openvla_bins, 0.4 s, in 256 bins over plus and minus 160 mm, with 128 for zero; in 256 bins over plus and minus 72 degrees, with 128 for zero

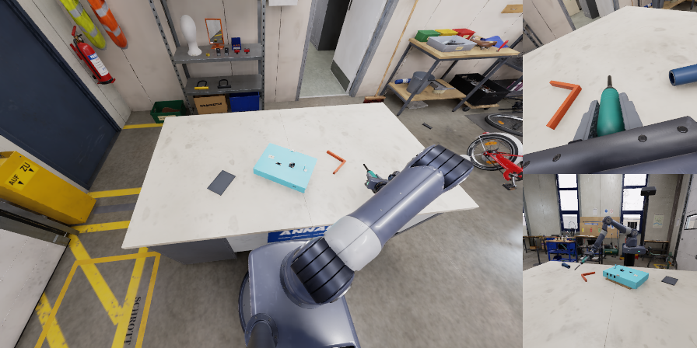R 583 10 914, 21 -43 88, 97 19 -14, 31. Base. Head -6 54. Camera 843, 0 -59 -81

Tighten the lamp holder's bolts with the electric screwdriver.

129 133 135 128 128 129 48 128 128 128 128 128
